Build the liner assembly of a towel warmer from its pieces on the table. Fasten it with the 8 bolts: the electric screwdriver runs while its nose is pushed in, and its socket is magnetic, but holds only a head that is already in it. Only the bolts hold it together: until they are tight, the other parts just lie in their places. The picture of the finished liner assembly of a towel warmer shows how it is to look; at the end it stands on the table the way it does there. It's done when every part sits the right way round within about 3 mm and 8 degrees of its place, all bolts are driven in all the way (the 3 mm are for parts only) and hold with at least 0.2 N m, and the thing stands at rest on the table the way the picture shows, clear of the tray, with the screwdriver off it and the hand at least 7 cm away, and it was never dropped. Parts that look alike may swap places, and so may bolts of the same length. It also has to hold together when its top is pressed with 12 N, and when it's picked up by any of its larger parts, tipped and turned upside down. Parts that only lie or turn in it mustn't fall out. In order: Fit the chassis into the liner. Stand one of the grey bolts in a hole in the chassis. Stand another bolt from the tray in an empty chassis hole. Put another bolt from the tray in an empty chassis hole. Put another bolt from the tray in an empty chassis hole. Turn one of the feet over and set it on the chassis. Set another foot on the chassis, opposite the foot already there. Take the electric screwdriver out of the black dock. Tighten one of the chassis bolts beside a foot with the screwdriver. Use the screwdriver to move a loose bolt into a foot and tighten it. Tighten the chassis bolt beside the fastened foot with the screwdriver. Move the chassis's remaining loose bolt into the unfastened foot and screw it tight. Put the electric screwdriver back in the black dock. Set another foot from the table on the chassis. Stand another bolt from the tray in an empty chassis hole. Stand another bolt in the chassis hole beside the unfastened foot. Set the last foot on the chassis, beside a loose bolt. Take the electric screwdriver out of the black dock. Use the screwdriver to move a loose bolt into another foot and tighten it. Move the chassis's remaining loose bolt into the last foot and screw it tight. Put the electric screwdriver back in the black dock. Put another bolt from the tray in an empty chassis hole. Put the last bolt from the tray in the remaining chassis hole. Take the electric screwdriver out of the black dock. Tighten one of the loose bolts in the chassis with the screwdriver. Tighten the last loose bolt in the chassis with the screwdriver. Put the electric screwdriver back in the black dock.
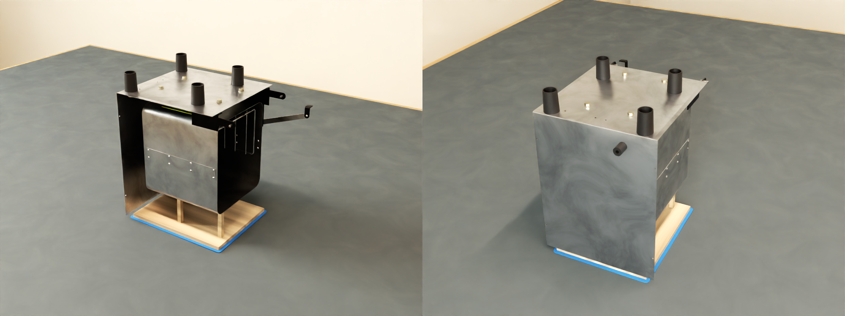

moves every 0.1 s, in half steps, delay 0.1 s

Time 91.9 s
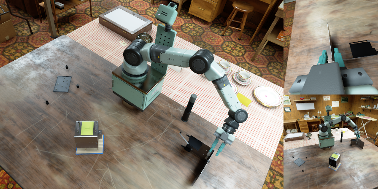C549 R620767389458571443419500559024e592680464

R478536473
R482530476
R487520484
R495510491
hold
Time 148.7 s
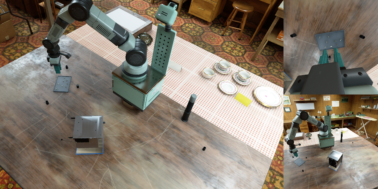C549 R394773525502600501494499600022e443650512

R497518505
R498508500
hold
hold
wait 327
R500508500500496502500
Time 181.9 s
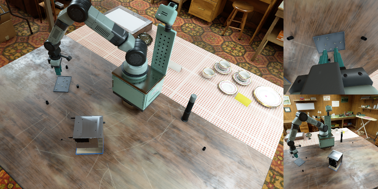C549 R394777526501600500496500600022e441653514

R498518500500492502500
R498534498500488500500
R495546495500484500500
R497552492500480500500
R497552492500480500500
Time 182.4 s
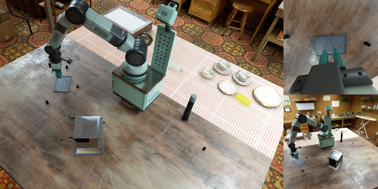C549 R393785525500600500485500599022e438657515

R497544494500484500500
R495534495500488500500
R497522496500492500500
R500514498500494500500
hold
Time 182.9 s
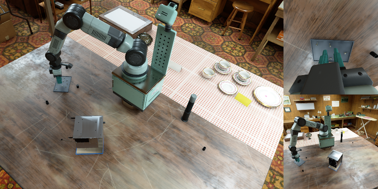C549 R392795524500600500473500596022e433666516

hold
hold
R500500500
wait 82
R500504500500500500489
R500512500
R500520500
R500524500
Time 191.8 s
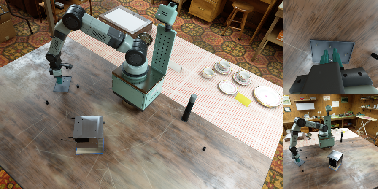C549 R392797524500600500472500596011e433667516

R500520500
R500514500
R500508500
hold
hold
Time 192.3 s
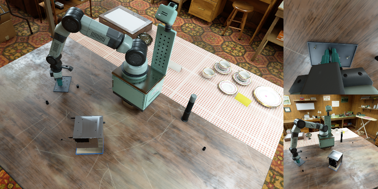C549 R392801524500600500472500596011e431671516

hold
hold
hold
hold
hold
hold
hold
hold
hold
hold
hold
hold
hold
hold
hold
hold
hold
hold
R500500500500498500489
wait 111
R500496500
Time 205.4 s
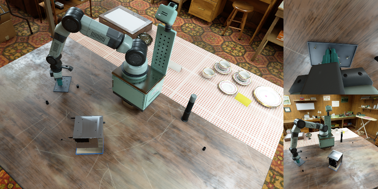C549 R392801524500600500471500596006e431671517

R500482500
R502468498498502500500
R502458490496504499500
R504454475491506497500
R511454450485510496500
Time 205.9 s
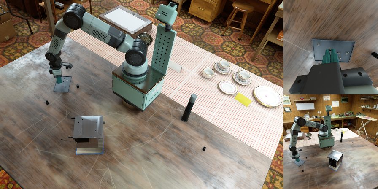C549 R393793522500600498473502596006e433665517

R516454429479516493500
R519452414474520492500
R520450406472522490500
R522450402472522488500
R524450401473520484500
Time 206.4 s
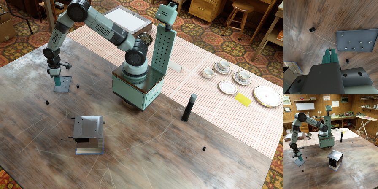C549 R398780501506597476491524597006e439656518

R526454403475518480500
R530456404476518477500
R532458406478516475500
R536458406479516471500
R538458405481514468500
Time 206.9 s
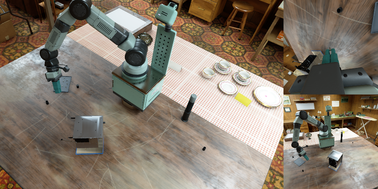C549 R406767475519587455514543589006e442651515

R542460403483512466500
R543464407484510464500e491510483
R545466406486508464500
R547466406488508461500
R548466406490506459500
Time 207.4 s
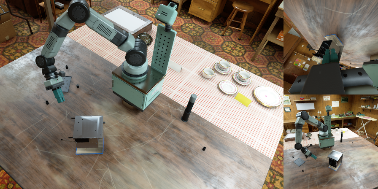C549 R419757448540570441539546580006e441652509

R551468411491504457500
R554472413495502456500
R558474412501500455500
R560476412503498453500
R558478418505496455500
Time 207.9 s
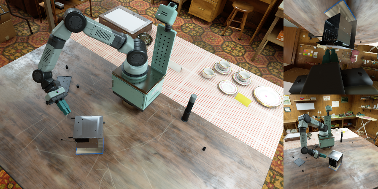C549 R434749424563547438556527578006e437659498

R555482425506494457500
R547486436505494463500
R539494448504496471500
R525510466503498481500
R513522482502498490500
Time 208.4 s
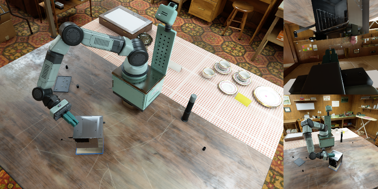C549 R447746407579526444557503582006e434669484

R505522493
R502514500
R498506500
hold
hold
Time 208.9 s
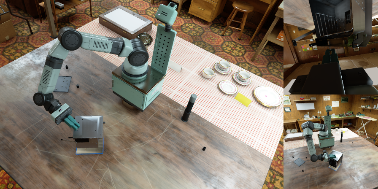C549 R448749406580524445557501582006e433674482

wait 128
R500502502
R500508502502500502500
R500512500
R500508498
R500506500
R500502500
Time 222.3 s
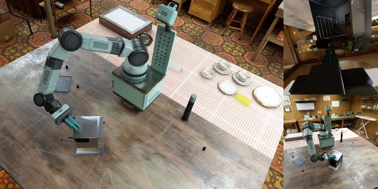C549 R448751406580525445557500582006e433675481

hold
hold
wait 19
R500502500498500502500
R500504500
R500506500
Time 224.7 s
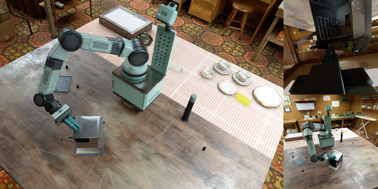C549 R448752406579525445557501582006e433675481

hold
R500502500
hold
hold
hold
hold
hold
hold
hold
hold
hold
hold
hold
hold
hold
hold
hold
hold
hold
hold
hold
hold
hold
R500502500
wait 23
R500502500498500500500
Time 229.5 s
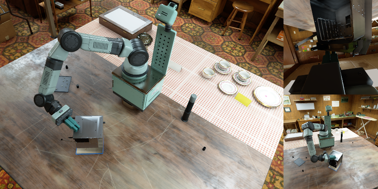C549 R448753406579525445557501582006e432676481

R500502500498500498500
hold
hold
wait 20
R502500500500500502500
hold
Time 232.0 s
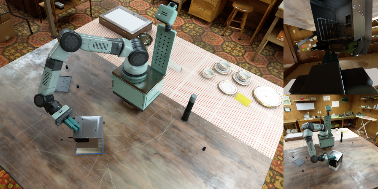C549 R448753406579524444557502582006e432676481

hold
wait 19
R502502500500500500509
hold
R502502500500500500514
R500500500500500500503
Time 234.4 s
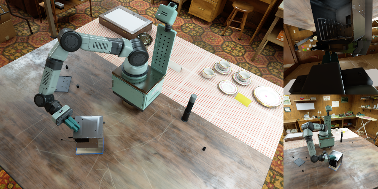C549 R448753406579525444557502582013e432676482

hold
hold
R500500500500500500507
hold
hold
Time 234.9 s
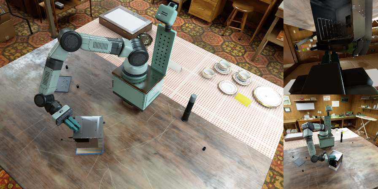C549 R448753406579525444557502582009e432676481

hold
hold
hold
hold
hold
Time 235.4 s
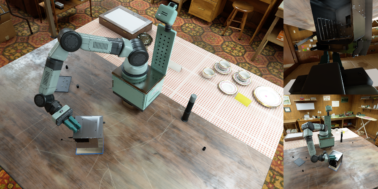C549 R448753406579525444557502582016e432676481

hold
hold
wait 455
R498494500
R494484503
R489472510
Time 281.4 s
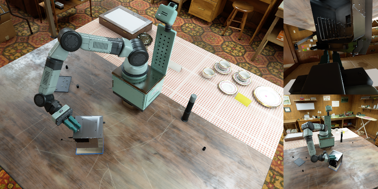C549 R448752406579525444557502582016e432675482

R482462515
R473462524504502501506
R467476537509506505500
R459490553515512508500
R453508566522518513500
